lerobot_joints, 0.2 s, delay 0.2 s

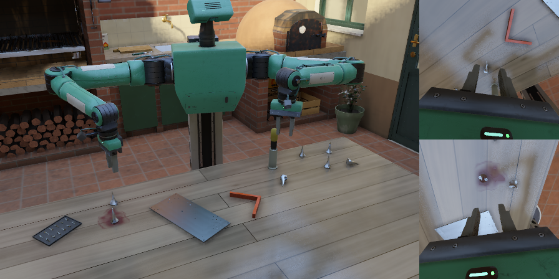R joints 100 75 -106 113 -91 83 -79, 497 -419 987, -1 0 -100, -89 -46 1, 36. L joints 93 54 -85 120 95 -95 38, 494 233 1074, 0 0 -100, -47 -88 0, 37. Torso joints 671. Base. Camera 1727 -216 1637, -90 12 -42, 14 99 -2
{"right_j1.pos": 99.6, "right_j2.pos": 74.5, "right_j3.pos": -106.5, "right_j4.pos": 113.3, "right_j5.pos": -90.6, "right_j6.pos": 82.7, "right_j7.pos": -78.9, "right_grip.pos": 33, "left_j1.pos": 93.3, "left_j2.pos": 54.0, "left_j3.pos": -85.3, "left_j4.pos": 119.7, "left_j5.pos": 95.1, "left_j6.pos": -95.1, "left_j7.pos": 38.0, "left_grip.pos": 33, "t1.pos": 671.1, "forward.pos": 0.0, "left.pos": 0.0, "turn_left.pos": 0.0}

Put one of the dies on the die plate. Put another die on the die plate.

{"right_j1.pos": 89.5, "right_j2.pos": 71.3, "right_j3.pos": -108.8, "right_j4.pos": 106.5, "right_j5.pos": -96.2, "right_j6.pos": 71.4, "right_j7.pos": -60.4, "right_grip.pos": 33, "left_j1.pos": 88.0, "left_j2.pos": 68.0, "left_j3.pos": -86.4, "left_j4.pos": 128.7, "left_j5.pos": 90.4, "left_j6.pos": -91.5, "left_j7.pos": 23.3, "left_grip.pos": 33, "t1.pos": 671.0, "forward.pos": 0.0, "left.pos": 0.0, "turn_left.pos": 0.0}
